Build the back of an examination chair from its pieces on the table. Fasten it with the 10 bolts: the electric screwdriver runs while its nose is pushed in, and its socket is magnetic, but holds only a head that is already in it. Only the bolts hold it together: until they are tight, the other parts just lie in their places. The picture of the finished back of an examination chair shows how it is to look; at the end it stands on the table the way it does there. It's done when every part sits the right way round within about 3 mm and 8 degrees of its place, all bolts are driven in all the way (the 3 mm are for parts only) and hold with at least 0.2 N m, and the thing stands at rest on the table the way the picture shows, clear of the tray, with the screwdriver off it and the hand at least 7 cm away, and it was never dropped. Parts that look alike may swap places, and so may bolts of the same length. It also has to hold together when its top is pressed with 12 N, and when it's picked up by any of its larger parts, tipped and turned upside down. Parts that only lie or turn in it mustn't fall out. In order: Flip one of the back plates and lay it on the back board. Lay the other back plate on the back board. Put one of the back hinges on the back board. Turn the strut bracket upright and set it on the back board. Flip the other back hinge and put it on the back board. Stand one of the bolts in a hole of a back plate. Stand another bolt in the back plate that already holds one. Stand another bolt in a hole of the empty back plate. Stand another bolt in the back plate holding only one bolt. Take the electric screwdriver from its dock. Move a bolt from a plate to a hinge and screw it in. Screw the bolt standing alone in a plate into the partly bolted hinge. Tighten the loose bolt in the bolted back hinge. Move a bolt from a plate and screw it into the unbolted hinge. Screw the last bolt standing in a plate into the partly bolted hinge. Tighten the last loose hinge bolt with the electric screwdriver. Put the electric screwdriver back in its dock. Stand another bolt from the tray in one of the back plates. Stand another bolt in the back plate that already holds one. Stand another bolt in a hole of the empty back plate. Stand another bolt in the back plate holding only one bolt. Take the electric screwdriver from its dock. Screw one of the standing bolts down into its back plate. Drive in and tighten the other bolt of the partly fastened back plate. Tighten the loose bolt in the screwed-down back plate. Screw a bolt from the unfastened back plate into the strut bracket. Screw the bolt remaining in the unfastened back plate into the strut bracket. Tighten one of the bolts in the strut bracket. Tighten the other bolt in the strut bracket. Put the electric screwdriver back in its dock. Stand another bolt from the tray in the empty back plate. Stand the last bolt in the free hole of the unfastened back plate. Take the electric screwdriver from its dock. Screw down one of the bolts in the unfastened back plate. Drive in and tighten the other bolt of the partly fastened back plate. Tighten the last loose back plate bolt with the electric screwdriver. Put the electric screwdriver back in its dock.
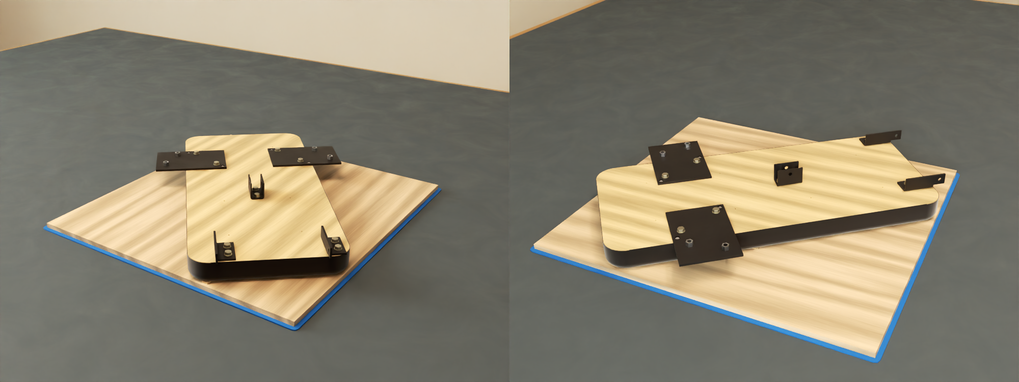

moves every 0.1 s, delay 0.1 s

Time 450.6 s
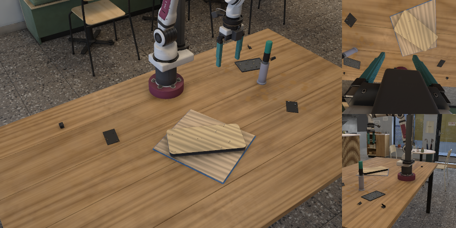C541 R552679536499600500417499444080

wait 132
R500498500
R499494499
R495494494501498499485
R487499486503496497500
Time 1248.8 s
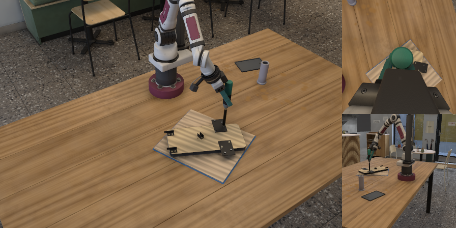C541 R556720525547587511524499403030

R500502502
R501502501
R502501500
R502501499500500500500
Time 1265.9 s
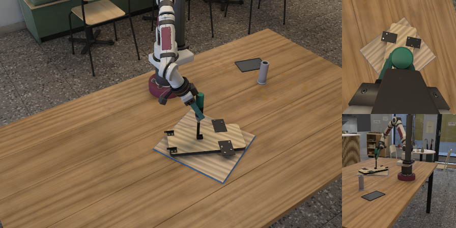C541 R527720507548587510523498403030

hold
hold
hold
hold
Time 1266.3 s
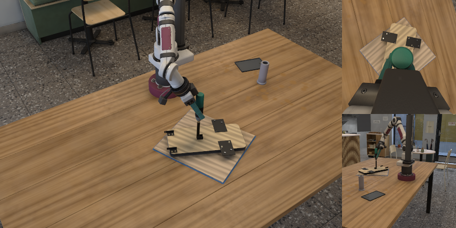C541 R527720507548587510523498403030

hold
R499499499
hold
R499499501
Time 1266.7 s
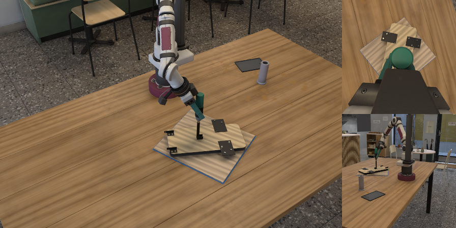C541 R527720507548587510523498403030

R499499502
R500499503
R501500502
R502500501
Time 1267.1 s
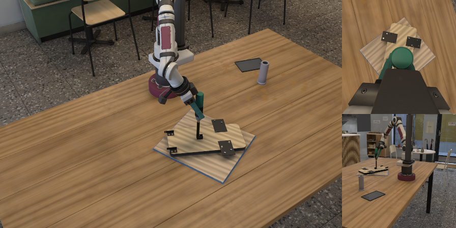C541 R527720507548587509523497403030

R502500499
R501500499
R500500499
R499500499
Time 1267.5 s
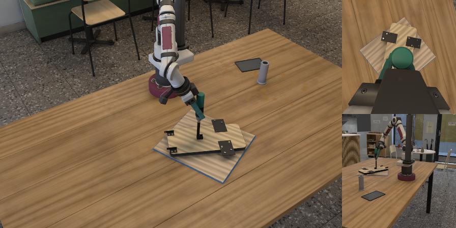C541 R528720507547588510523498403030

R498500500
hold
R499500501
R500500501
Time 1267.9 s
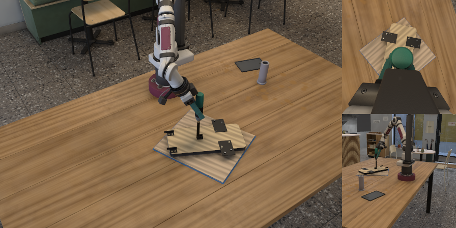C541 R527720507548587510523498403030

R501500501
R501500500
hold
hold
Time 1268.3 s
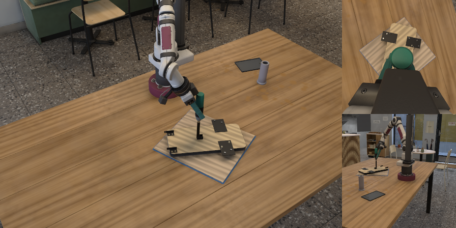C541 R527720507547588510523498403030

hold
hold
hold
hold
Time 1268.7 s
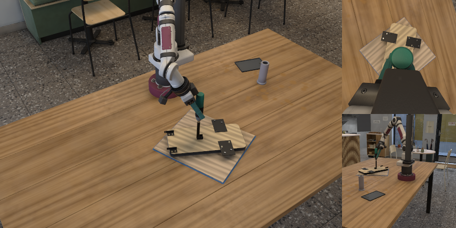C541 R527720507547588509523498403030

hold
hold
hold
hold
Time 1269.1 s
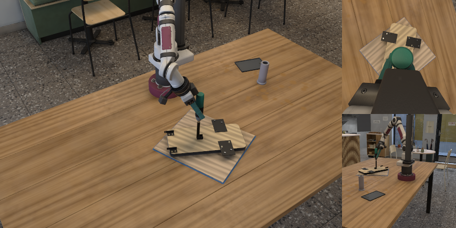C541 R527720507547588509523498403030

hold
hold
hold
hold
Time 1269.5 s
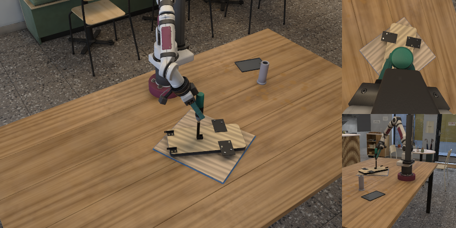C541 R527720507547588509523498403030

hold
hold
hold
hold
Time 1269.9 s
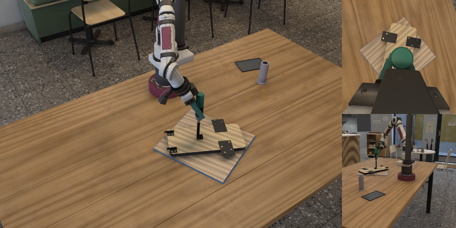C541 R527720507547588509523498403030

hold
hold
hold
hold
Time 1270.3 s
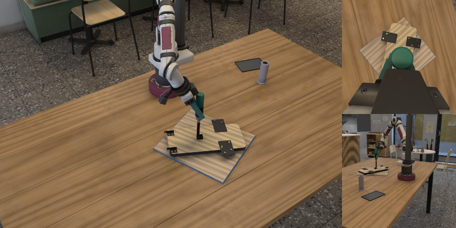C541 R527720507547588509523498403030

hold
hold
hold
hold
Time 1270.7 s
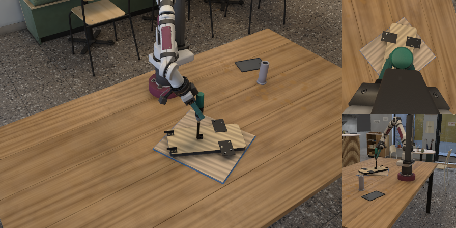C541 R527720507547588509523498403030

hold
hold
hold
hold
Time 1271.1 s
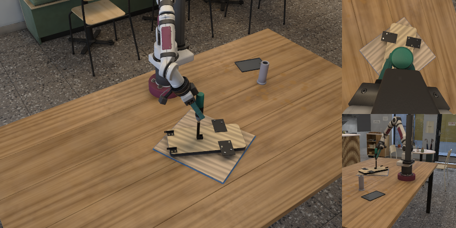C541 R527720507547588509523498403030

hold
hold
hold
hold
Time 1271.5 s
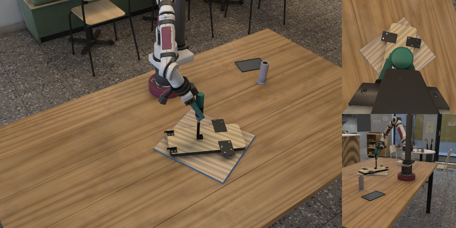C541 R527720507547588509523498403030

hold
hold
hold
hold
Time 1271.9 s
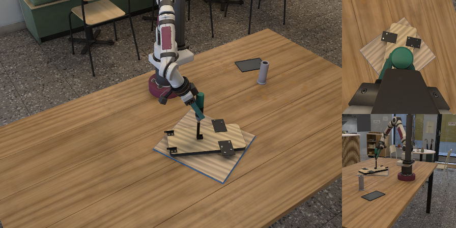C541 R527720507547588509523498403030

hold
hold
hold
hold
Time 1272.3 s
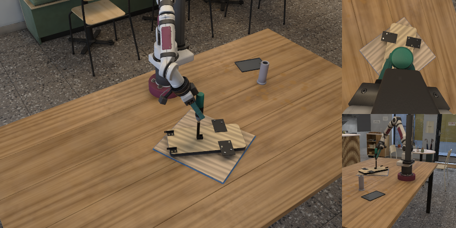C541 R527720507547588509523498403030

hold
hold
hold
hold
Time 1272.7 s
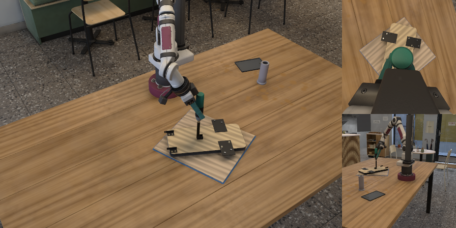C541 R527720507547588509523498403030

hold
hold
hold
hold
